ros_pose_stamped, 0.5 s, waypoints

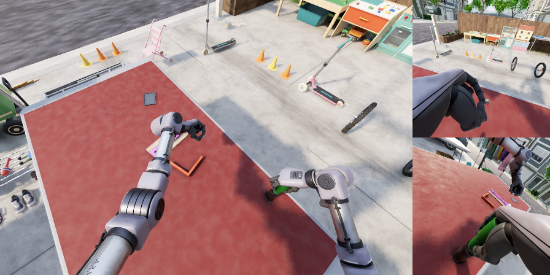R 423 -310 908, -5 2 -100, 37 93 0, 23, tips 15 28 124, 22 66 125, 5 67 125, -12 43 56, -28 40 51. L 670 15 930, -26 -58 -77, -95 31 9, 0, tips 15 -39 108, 21 -51 109, 5 -45 63, -12 -43 56, -28 -40 51. Base. Head 0 58. Camera 229 0 1627, 53 0 -85, 0 -100 0
right_pose: {position: {x: 0.4230, y: -0.3099, z: 0.9085}, orientation: {x: -0.188, y: -0.982, z: -0.005, w: 0.025}}
right_gripper: {position: 0.0233}
right_thumb: {thumb_x: 0.0149, thumb_y: 0.0285, thumb_z: 0.1240}
right_index: {index_x: 0.0222, index_y: 0.0661, index_z: 0.1254}
right_middle: {middle_x: 0.0050, middle_y: 0.0674, middle_z: 0.1252}
right_ring: {ring_x: -0.0118, ring_y: 0.0427, ring_z: 0.0557}
right_little: {little_x: -0.0277, little_y: 0.0401, little_z: 0.0511}
left_pose: {position: {x: 0.6700, y: 0.0153, z: 0.9301}, orientation: {x: 0.564, y: -0.753, z: 0.164, w: 0.297}}
left_gripper: {position: 0.0000}
left_thumb: {thumb_x: 0.0150, thumb_y: -0.0387, thumb_z: 0.1082}
left_index: {index_x: 0.0212, index_y: -0.0507, index_z: 0.1095}
left_middle: {middle_x: 0.0050, middle_y: -0.0450, middle_z: 0.0628}
left_ring: {ring_x: -0.0117, ring_y: -0.0425, ring_z: 0.0561}
left_little: {little_x: -0.0278, little_y: -0.0404, little_z: 0.0512}
base: {forward: 0.0000, left: 0.0000, turn_left: 0.000}
head: {pan: -0.001, tilt: 1.012}

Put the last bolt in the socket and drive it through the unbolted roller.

right_pose: {position: {x: 0.4228, y: -0.3099, z: 0.9543}, orientation: {x: -0.187, y: -0.982, z: -0.005, w: 0.024}}
right_gripper: {position: 0.0086}
right_thumb: {thumb_x: 0.0180, thumb_y: 0.0577, thumb_z: 0.1124}
right_index: {index_x: 0.0212, index_y: 0.0483, index_z: 0.1194}
right_middle: {middle_x: 0.0050, middle_y: 0.0516, middle_z: 0.1187}
right_ring: {ring_x: -0.0116, ring_y: 0.0424, ring_z: 0.0560}
right_little: {little_x: -0.0275, little_y: 0.0401, little_z: 0.0510}
left_pose: {position: {x: 0.6702, y: 0.0150, z: 0.9302}, orientation: {x: 0.564, y: -0.753, z: 0.164, w: 0.297}}
left_thumb: {thumb_x: 0.0178, thumb_y: -0.0468, thumb_z: 0.1042}
left_index: {index_x: 0.0202, index_y: -0.0420, index_z: 0.1035}
left_middle: {middle_x: 0.0050, middle_y: -0.0451, middle_z: 0.0634}
left_ring: {ring_x: -0.0116, ring_y: -0.0426, ring_z: 0.0566}
left_little: {little_x: -0.0275, little_y: -0.0402, little_z: 0.0518}
base: {forward: 0.0001, left: -0.0001, turn_left: 0.000}
head: {pan: 0.001, tilt: 1.012}
